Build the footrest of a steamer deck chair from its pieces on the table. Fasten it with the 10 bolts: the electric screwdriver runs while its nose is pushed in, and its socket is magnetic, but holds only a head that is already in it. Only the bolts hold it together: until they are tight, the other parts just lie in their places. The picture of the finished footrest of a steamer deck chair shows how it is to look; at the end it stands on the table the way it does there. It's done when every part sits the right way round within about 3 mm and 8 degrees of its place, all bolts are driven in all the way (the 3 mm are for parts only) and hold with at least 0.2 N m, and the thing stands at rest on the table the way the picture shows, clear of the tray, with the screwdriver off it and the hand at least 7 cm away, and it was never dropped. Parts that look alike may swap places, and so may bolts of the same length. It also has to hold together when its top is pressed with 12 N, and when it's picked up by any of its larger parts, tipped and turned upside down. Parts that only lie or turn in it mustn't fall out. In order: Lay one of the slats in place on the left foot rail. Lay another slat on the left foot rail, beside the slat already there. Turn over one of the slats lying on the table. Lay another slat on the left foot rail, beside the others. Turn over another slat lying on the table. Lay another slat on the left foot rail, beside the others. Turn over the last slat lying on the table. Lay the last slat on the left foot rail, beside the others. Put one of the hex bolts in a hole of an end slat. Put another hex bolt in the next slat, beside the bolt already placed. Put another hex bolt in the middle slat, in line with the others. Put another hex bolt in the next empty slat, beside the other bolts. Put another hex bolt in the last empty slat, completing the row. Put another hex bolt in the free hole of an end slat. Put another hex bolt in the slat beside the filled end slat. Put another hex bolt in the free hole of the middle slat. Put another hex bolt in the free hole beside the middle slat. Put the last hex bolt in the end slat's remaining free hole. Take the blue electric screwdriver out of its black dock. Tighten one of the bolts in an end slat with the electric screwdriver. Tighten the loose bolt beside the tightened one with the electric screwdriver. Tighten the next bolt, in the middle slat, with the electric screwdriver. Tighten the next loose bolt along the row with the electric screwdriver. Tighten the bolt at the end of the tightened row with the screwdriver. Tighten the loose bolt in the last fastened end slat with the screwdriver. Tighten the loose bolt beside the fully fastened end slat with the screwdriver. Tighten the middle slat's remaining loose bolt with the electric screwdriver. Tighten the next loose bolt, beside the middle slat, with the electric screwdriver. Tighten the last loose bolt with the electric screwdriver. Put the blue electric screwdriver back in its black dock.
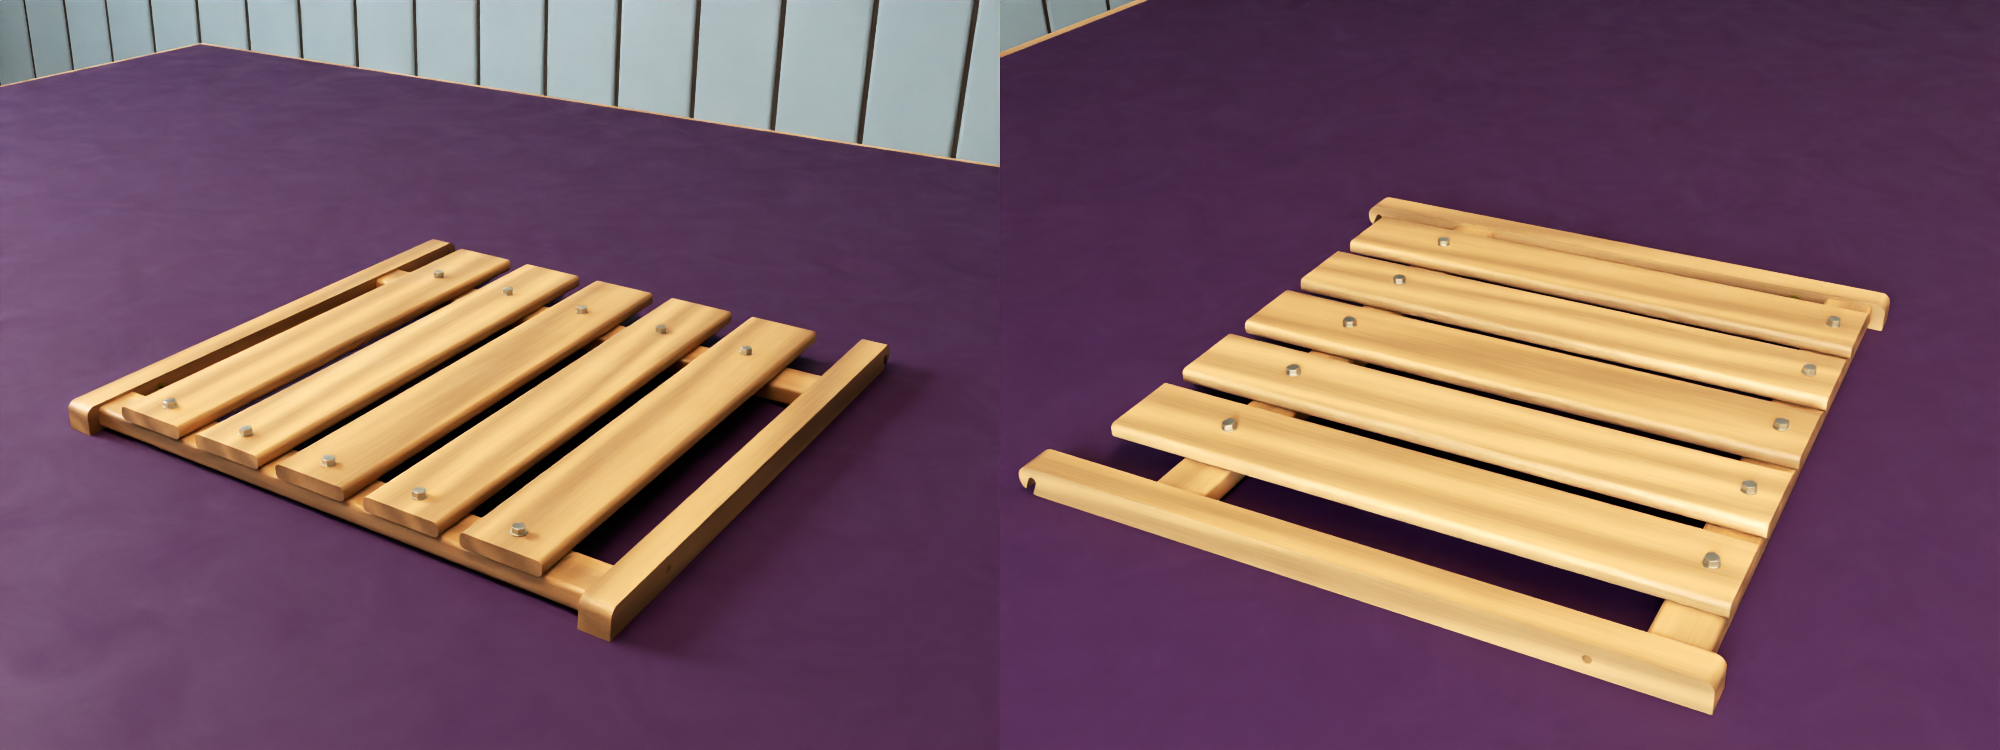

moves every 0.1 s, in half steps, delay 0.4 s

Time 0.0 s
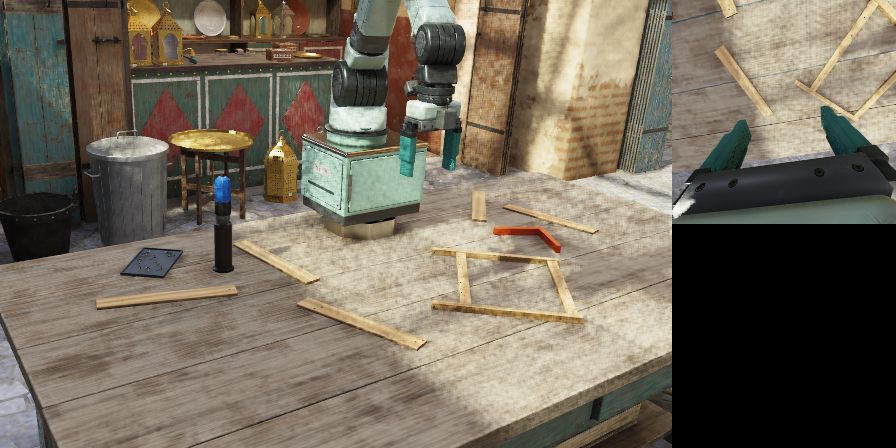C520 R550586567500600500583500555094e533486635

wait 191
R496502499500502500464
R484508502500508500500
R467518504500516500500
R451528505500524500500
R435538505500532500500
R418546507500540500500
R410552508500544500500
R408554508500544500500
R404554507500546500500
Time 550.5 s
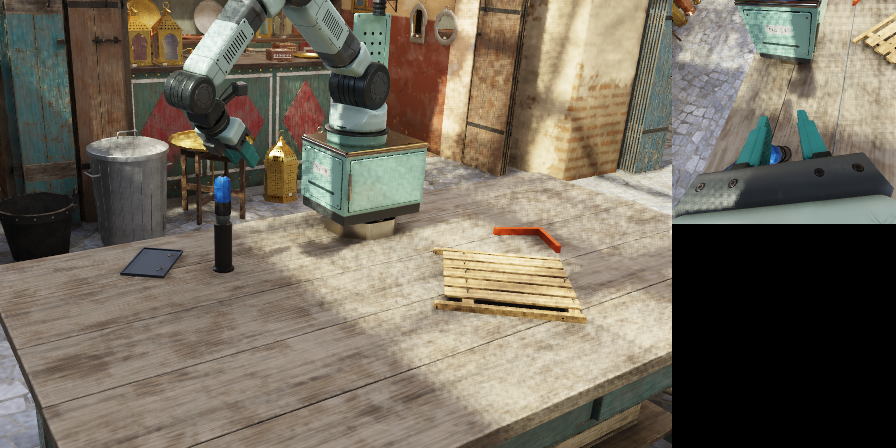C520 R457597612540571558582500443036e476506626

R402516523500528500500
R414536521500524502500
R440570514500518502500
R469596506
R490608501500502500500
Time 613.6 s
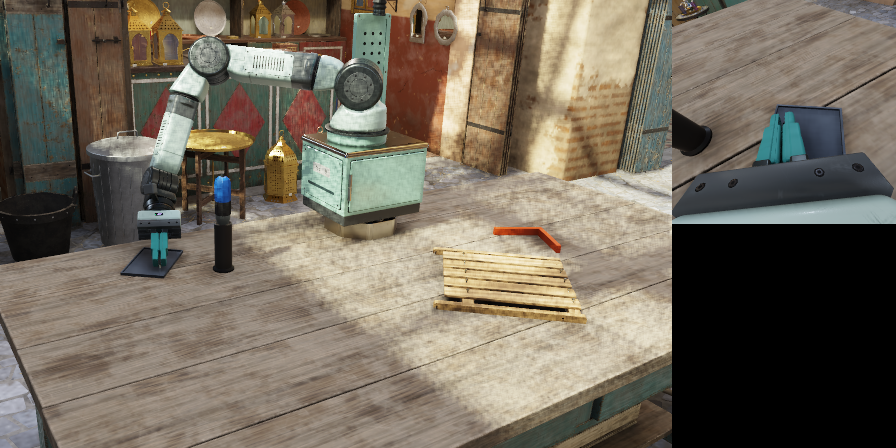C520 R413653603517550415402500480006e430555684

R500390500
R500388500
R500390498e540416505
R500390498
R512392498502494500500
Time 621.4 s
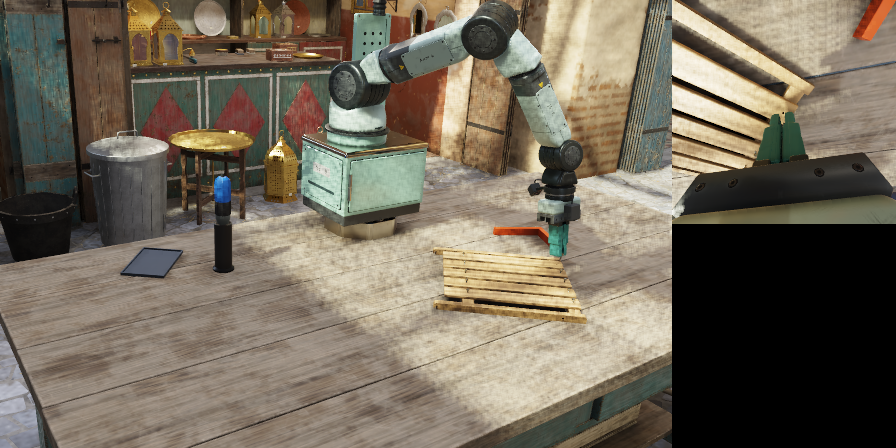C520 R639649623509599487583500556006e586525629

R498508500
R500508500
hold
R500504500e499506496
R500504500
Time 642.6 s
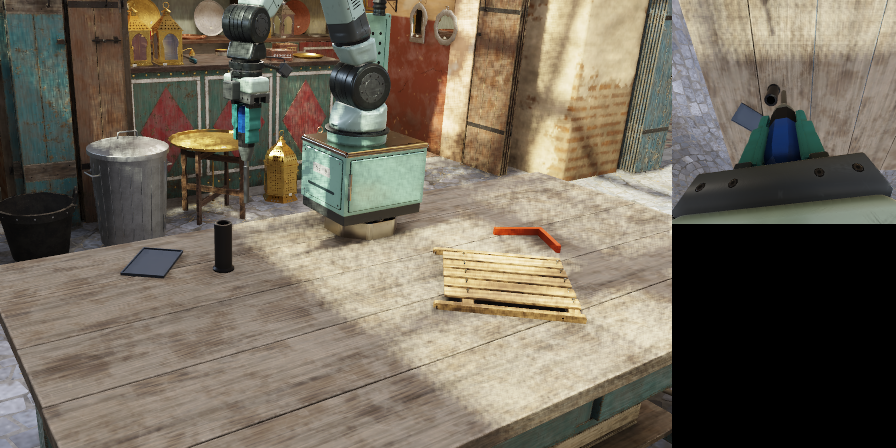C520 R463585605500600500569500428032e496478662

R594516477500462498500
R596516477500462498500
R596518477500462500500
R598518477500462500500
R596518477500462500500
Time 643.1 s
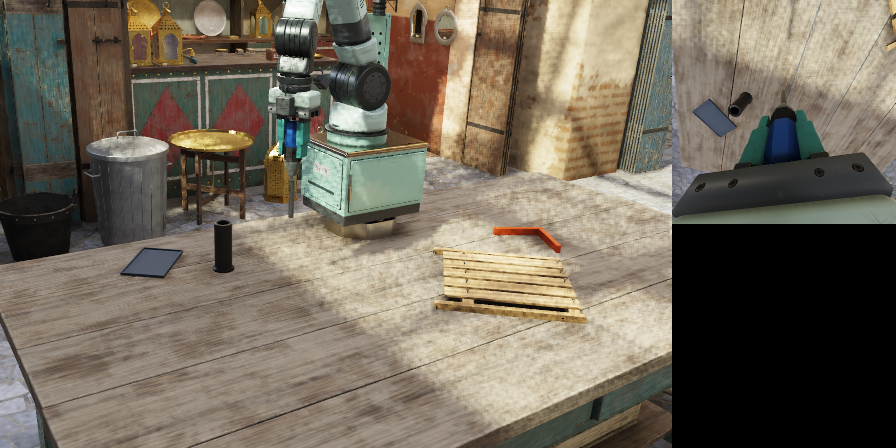C520 R487590599499600500590501457032e500477659

R596518479500462498500
R598518479500462498500e506518452
R597518481500462500500
R602520480500462500500
R602520480498462500500
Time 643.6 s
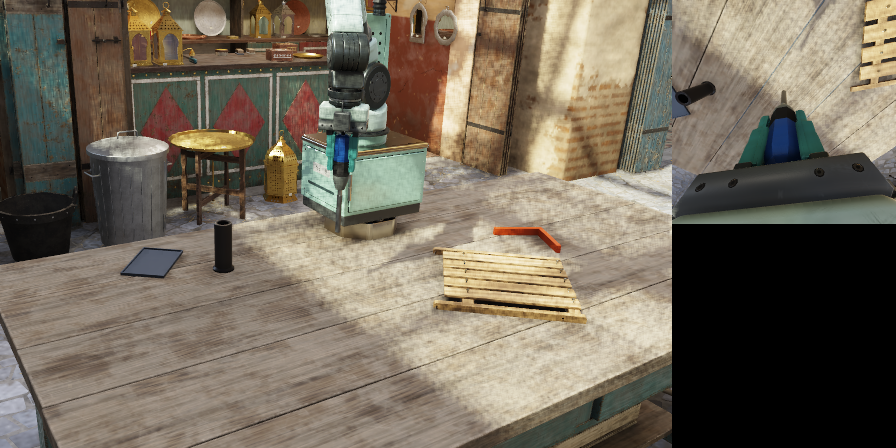C520 R512595592499600500599501490032e503480650

R598518479498462498500
R600518479500462498500
R602518480500462500500e532538440
R603518482500460500500
R604518480500460500500
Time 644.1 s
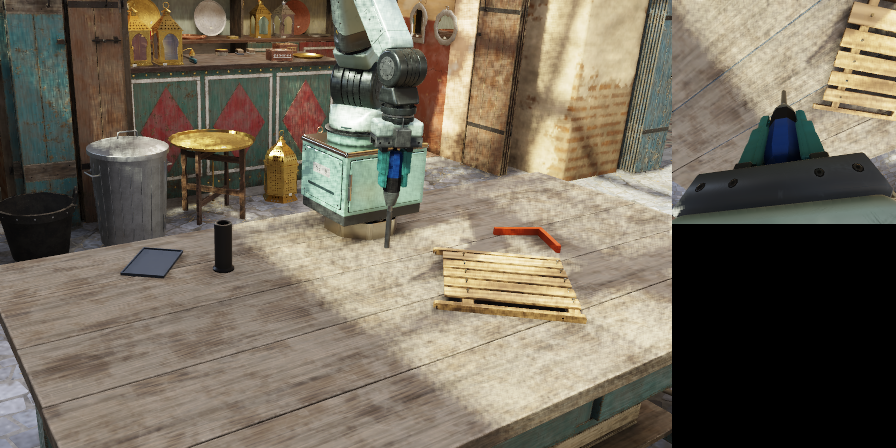C520 R539600587499600500597501525032e508485637

R597520483500464500500
R583522485500470500500
R562524488498476498500
R542528492498484498500
R523526495500492500500
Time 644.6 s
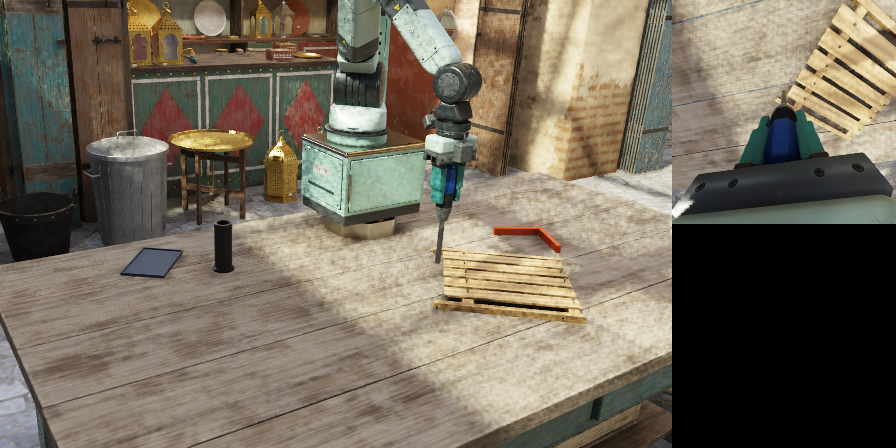C520 R565606582499600500582500557032e517495621

R510520499500496500500
R502512500
R500506500
R500502500
hold
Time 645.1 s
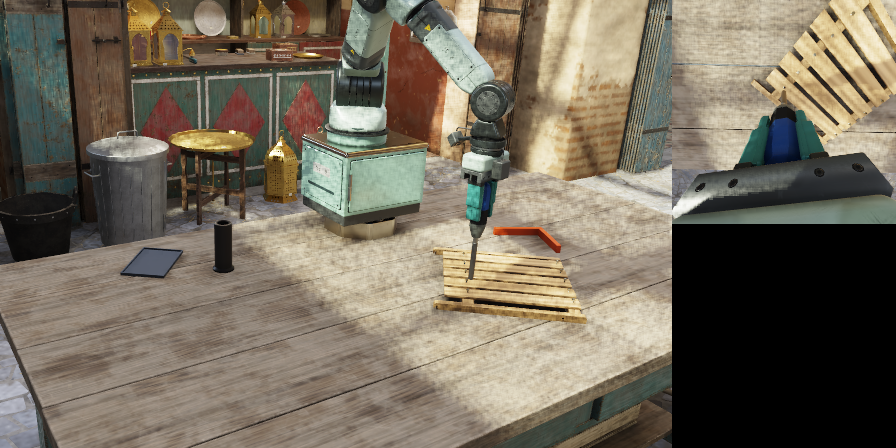C520 R580613579500600500570500572032e526503613

hold
hold
hold
hold
hold
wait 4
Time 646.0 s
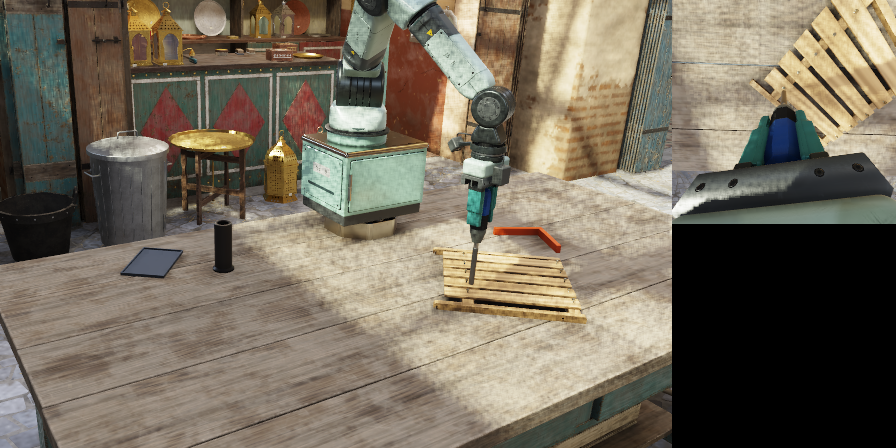C520 R580615579500600499569500572032e527504612

R500500500
R495510503
R493518507
R493518505
R498512502
R498510500
R498510500
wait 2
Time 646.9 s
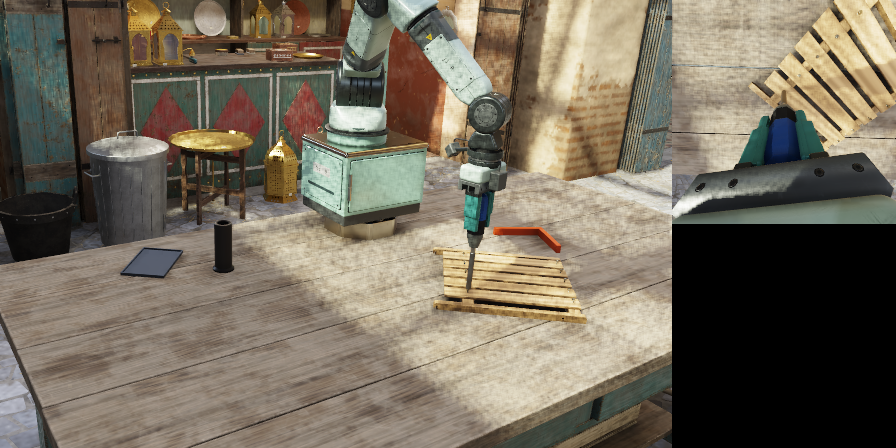C520 R579618580500600499569500572032e527505612

R500508502
hold
hold
R502506498
hold
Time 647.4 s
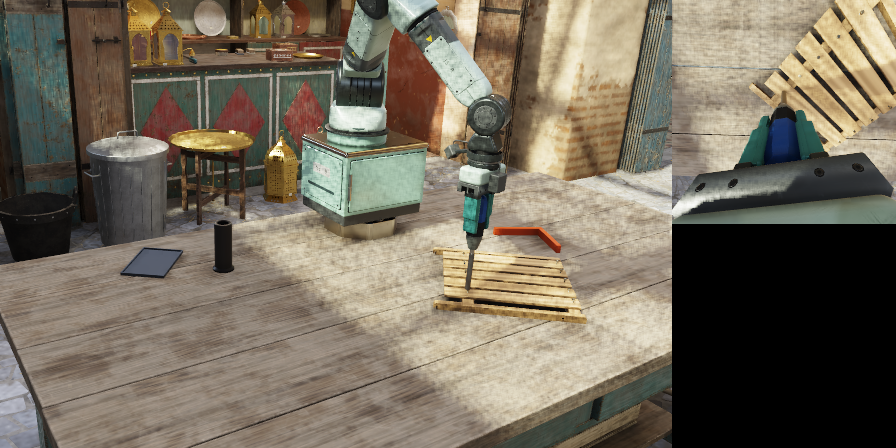C520 R579619580499600500569501572032e527505611

R500508498
hold
R498508500
hold
R498508500
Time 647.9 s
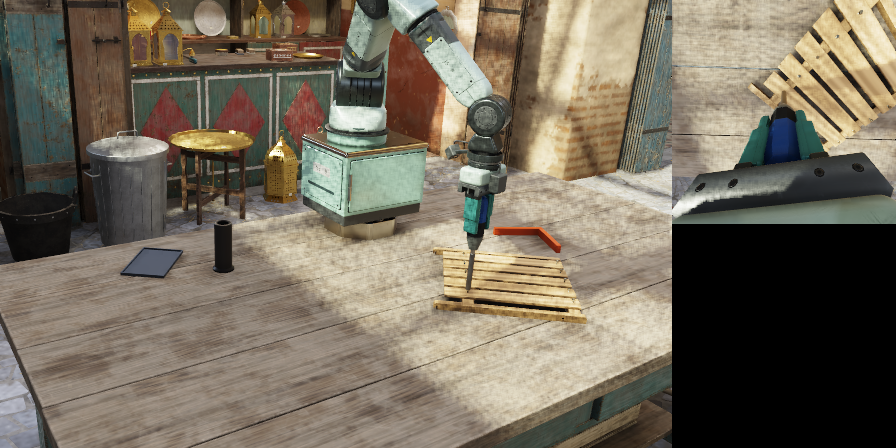C520 R579619580500600500569500572032e527506611

hold
hold
hold
R498508500
hold
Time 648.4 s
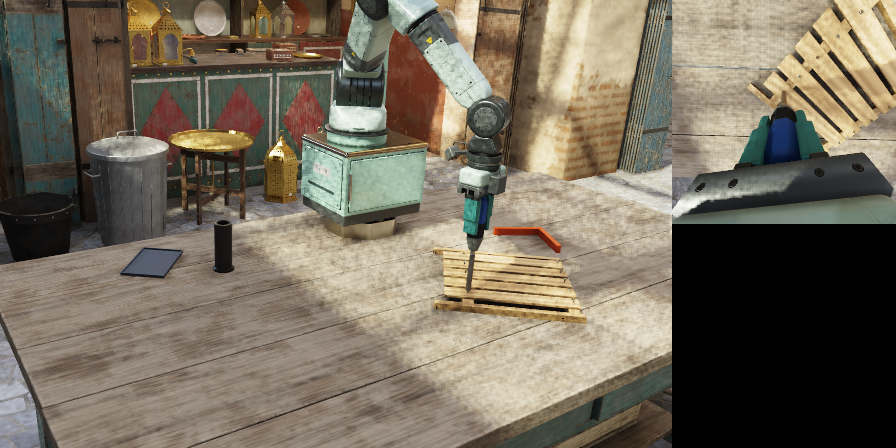C520 R579620580500600500569500572032e527506611

hold
R500508500
hold
hold
R498508498
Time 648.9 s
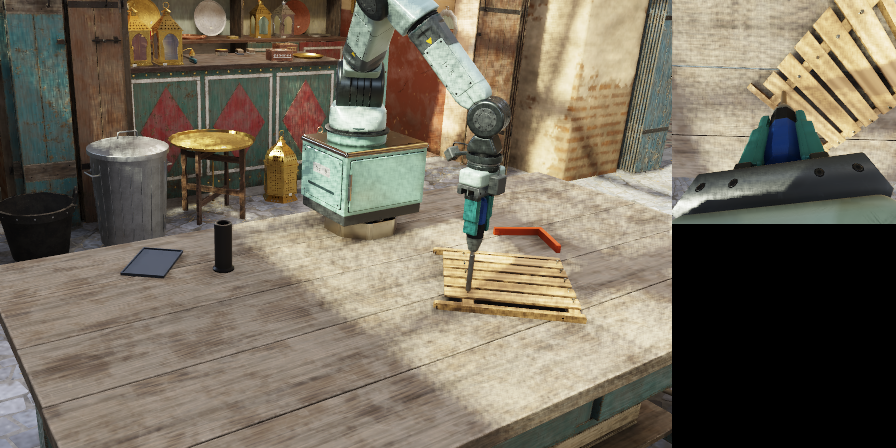C520 R579620580500600500569500572032e527506611

hold
hold
hold
R498508500
hold
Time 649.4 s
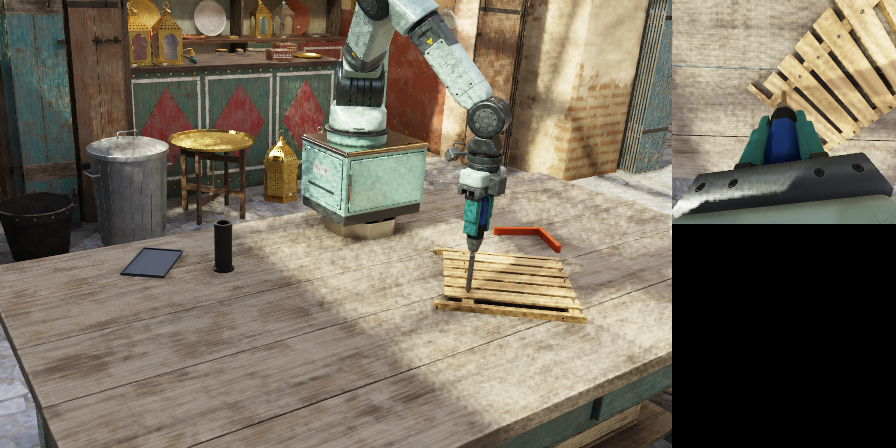C520 R579620580500600500569500572032e528506611

hold
hold
hold
R498508500
hold
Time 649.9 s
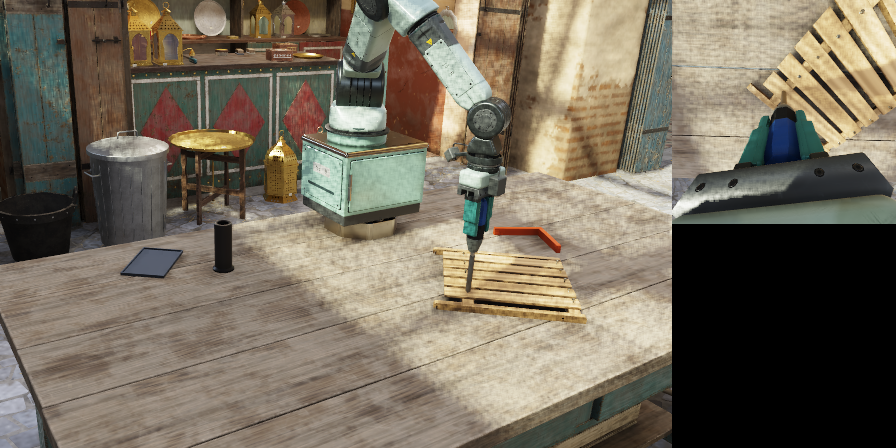C520 R579620580500600500569500572032e528506610

hold
R500508500
hold
hold
R498508500
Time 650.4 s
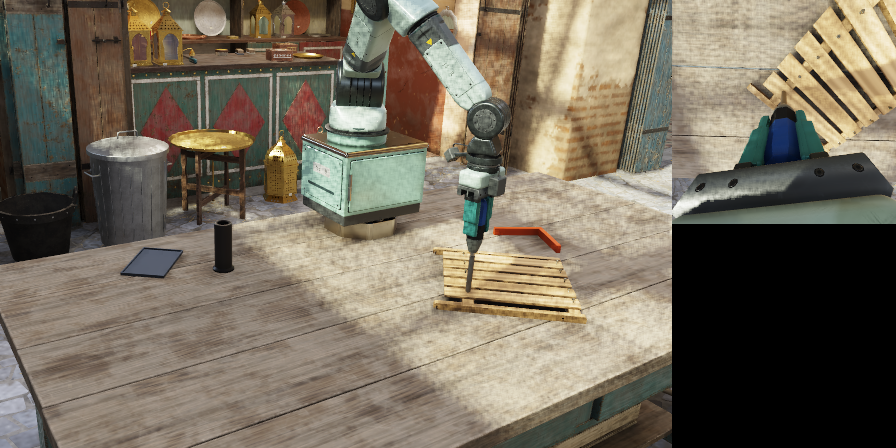C520 R579621580500600500569500572032e528506610

hold
hold
hold
R498508500
hold
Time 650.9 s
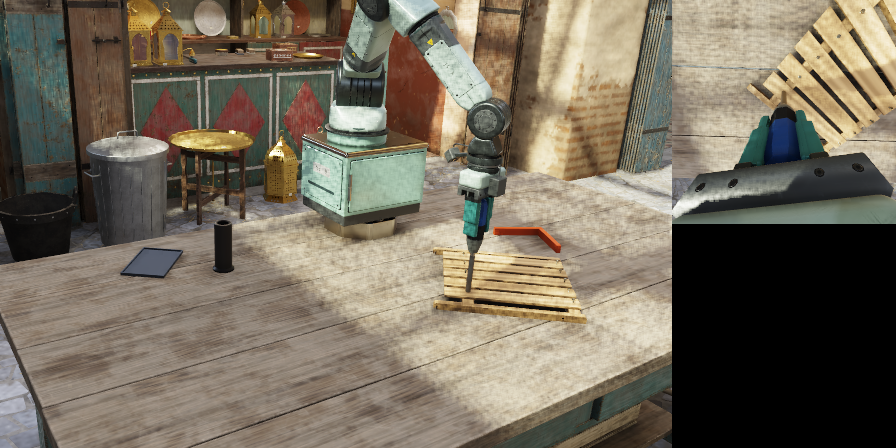C520 R579621580500600500569500572032e528506610

hold
hold
R498508500
hold
hold
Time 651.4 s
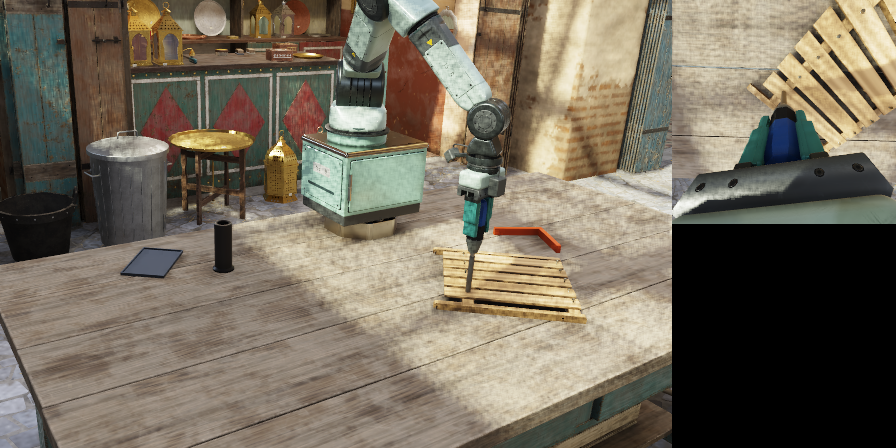C520 R579621580500600500569500572032e528506610

R500508500
hold
hold
R498508498
hold
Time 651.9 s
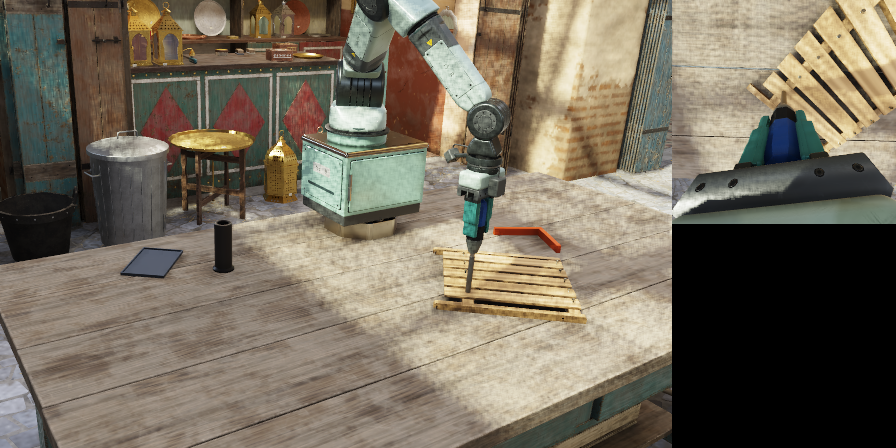C520 R579621580500600500569500572032e528506610

R498508500
hold
hold
hold
Re635456573
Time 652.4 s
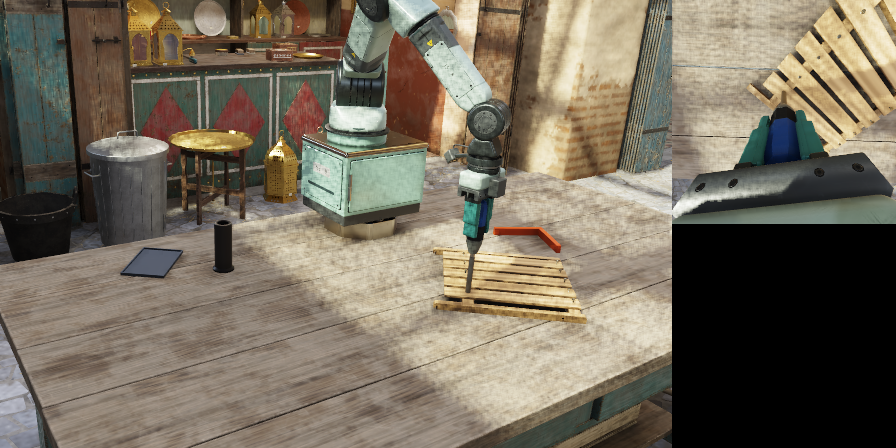C520 R579621580500600500569500573032e528507610

hold
R503502505495502503500
R507494507495502507500
R514496518486500514500
R519502525481500520500
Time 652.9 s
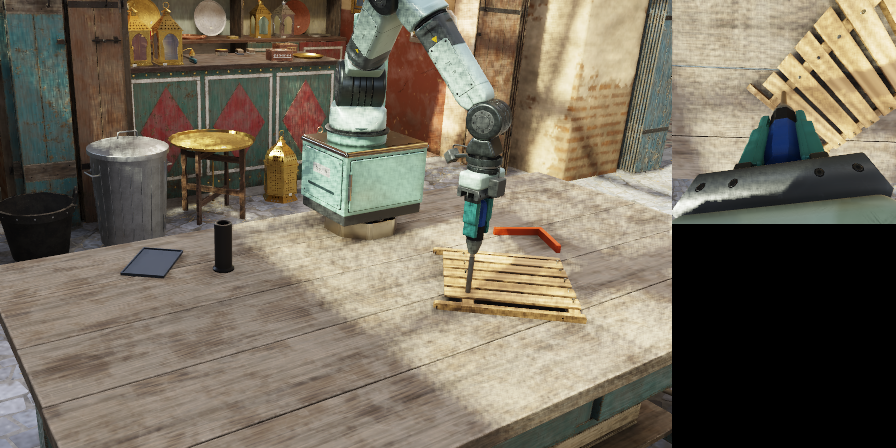C520 R579621580500600499569500573032e533504613

R526504530479500521500
R526506530479500521500
R524508528481500522500
R525508526481500520500
R517502521486500514500
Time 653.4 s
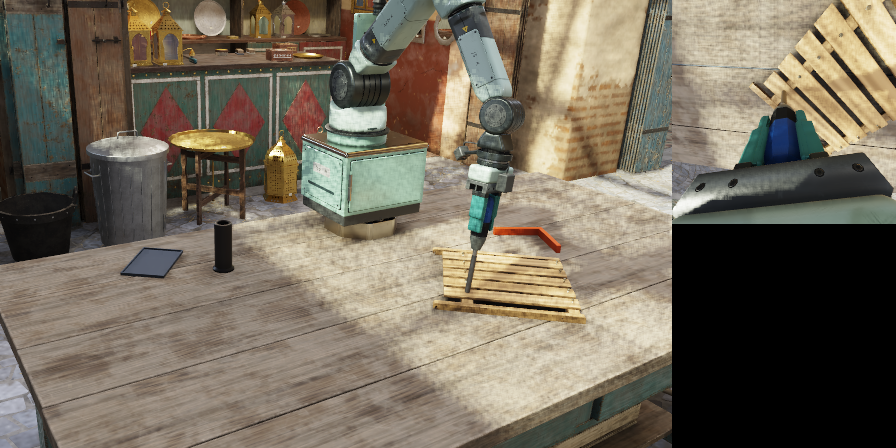C520 R583620584489599488569517571032e554498627

R512496514493500509500
R500482502502500498500
R492472499512500489500
R486468502519500482500
R488476513523500479500
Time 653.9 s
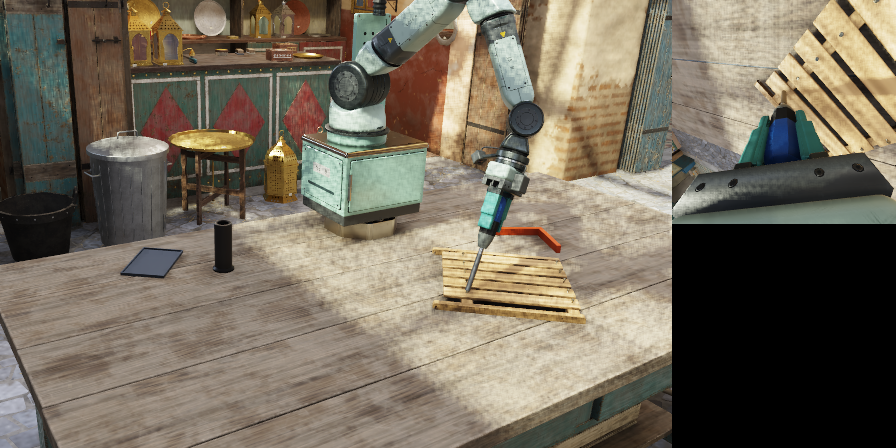C520 R588622590473592471564539566032e574501641

R486484510523500477500
R483490506523500477500
R484492498521500481500
R487494494516500484500
R491496495512500487500
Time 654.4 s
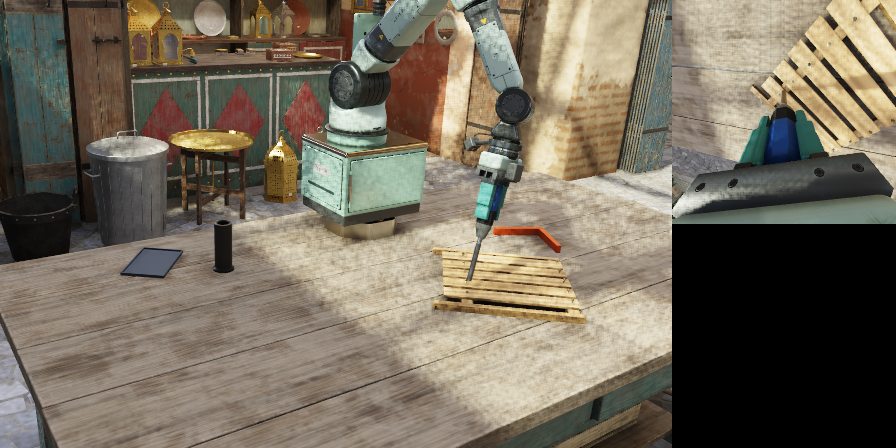C520 R586616591484597484568522570032e563495638

R494498497507500493500
hold
hold
hold
hold
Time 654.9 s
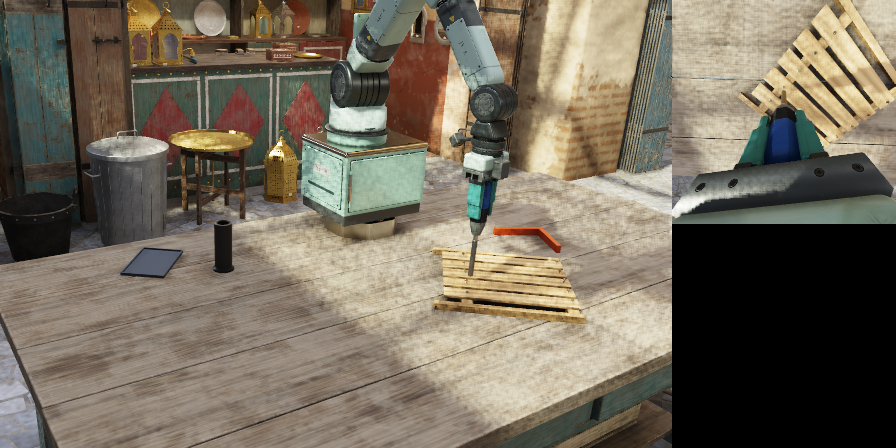C520 R583615591499600499569501572032e548493629

hold
hold
hold
hold
hold
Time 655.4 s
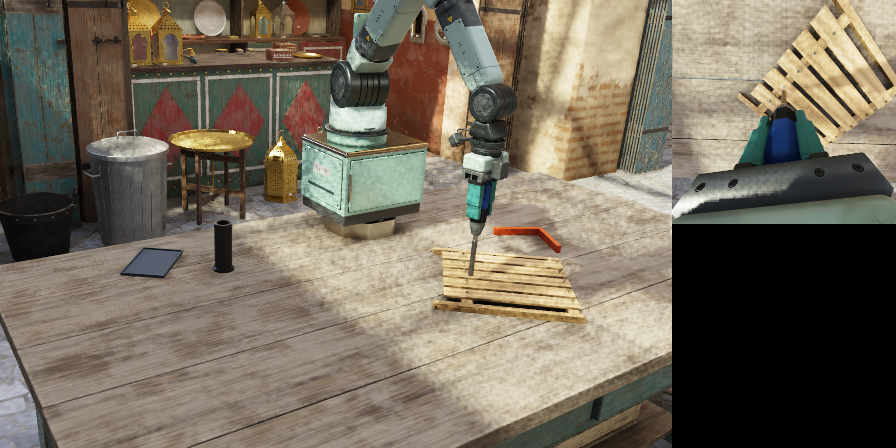C520 R582615591500600500569500572032e547494628

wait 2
R498502502
R489510507
R486516510
R491514507
R498512502
R500510500
R498510500
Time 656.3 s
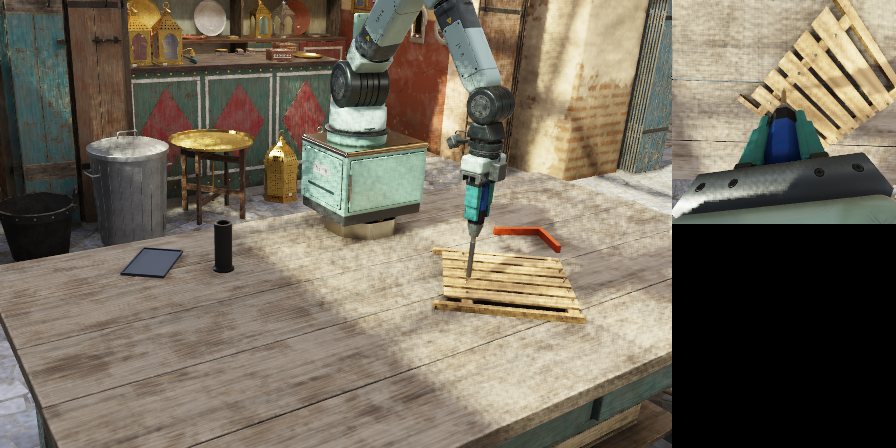C520 R581617592500600500569501572032e547494628

hold
hold
R498506500
hold
R498508500
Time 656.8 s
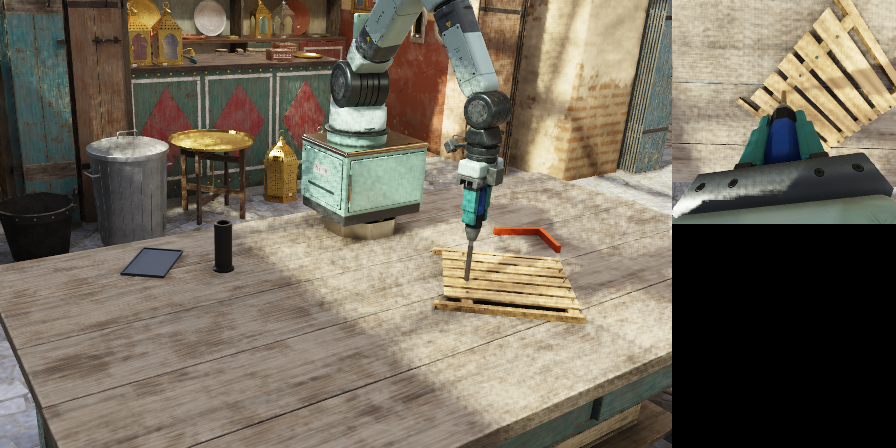C520 R581619592500600500569500572032e547495627

hold
hold
hold
R498508502
hold
